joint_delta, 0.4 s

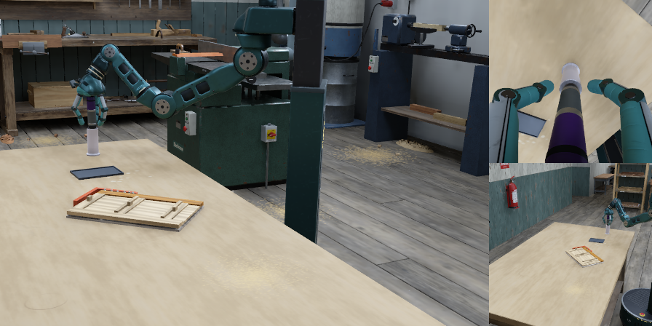R joints 3 54 82 25 -102 154, 640 20 126, 0 0 -100, -80 -60 0, 56, tips 0 -36 153, 32 18 153, -32 18 153. Torso joints 488. Base. Camera -239 2198 593, 14 -96 -26, -99 -16 3

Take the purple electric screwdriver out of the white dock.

R500496497499507497496t500501500i498498499m502499499
